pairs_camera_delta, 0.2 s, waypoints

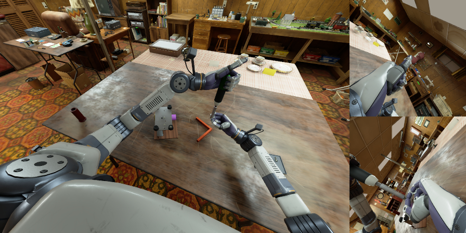R 175 13 607, -98 -13 -15, 0 -76 65, 0, tips 18 41 106, 19 54 108, 6 45 62, -10 43 56, -22 42 51. L 236 -107 405, 80 48 -36, -60 63 -49, 0, tips 65 -95 79, 22 -35 63, 5 -32 65, -11 -31 64, -28 -42 73. Base. Head 22 49. Camera 650, 0 -65 -76

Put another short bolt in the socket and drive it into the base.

R: position x=-1 y=-5 z=-4 rotation rx=+0.1 ry=-0.1 rz=+0.0 thumb thumb_x=+1 thumb_y=+10 thumb_z=-5 index index_x=+3 index_y=-12 index_z=-8 middle middle_x=+0 middle_y=-1 middle_z=+1 ring ring_x=+0 ring_y=+0 ring_z=+0 little little_x=+1 little_y=-1 little_z=+0 | L: position x=+0 y=+0 z=+0 rotation rx=+0.2 ry=-0.2 rz=+0.2 thumb thumb_x=-1 thumb_y=-1 thumb_z=+0 index index_x=+0 index_y=-3 index_z=-4 middle middle_x=+0 middle_y=-4 middle_z=-7 ring ring_x=-1 ring_y=-3 ring_z=-5 little little_x=+0 little_y=+0 little_z=-2 | head pan=-0.1 tilt=+0.0
